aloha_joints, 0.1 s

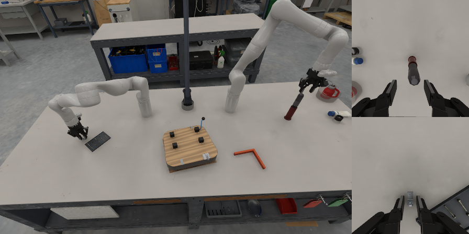R joints -23 64 69 101 -66 67 -54, 288 -753 29, 0 0 -100, -19 98 0, 25. L joints -95 22 -33 93 13 70 59, 191 732 261, -1 0 -100, 0 -100 0, 56. Camera 1043 -77 929, -71 -2 -71, 2 100 -5
[-1.658, 0.376, -0.572, 1.618, 0.220, 1.214, 1.038, 0.65, -0.409, 1.112, 1.212, 1.764, -1.152, 1.164, -0.944, 0.29]

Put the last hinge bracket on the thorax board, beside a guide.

[-1.658, 0.375, -0.572, 1.618, 0.220, 1.214, 1.038, 0.65, -0.411, 1.117, 1.206, 1.765, -1.159, 1.158, -0.938, 0.29]
